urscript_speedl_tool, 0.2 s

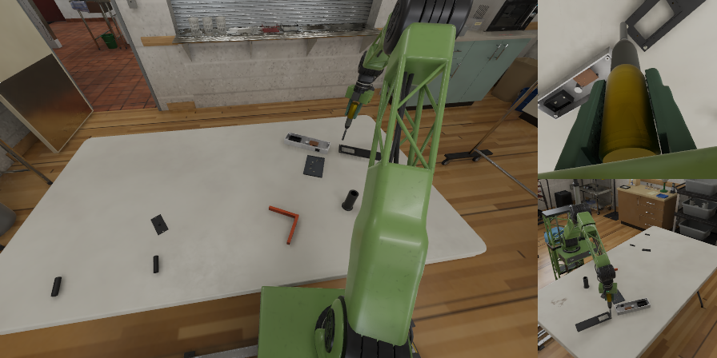R 413 552 924, -10 99 -9, 73 2 -68, 35. Base. Head 2 48. Camera 747, 0 74 67, 100 0 0

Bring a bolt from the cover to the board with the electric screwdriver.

speedl(in_tool([-0.007, 0.001, 0.011, 0.00, 0.00, 0.00]), a=5)
rq_move(195)
set_base([0.000, 0.000, 0.00])
set_head([0.00, 0.00])
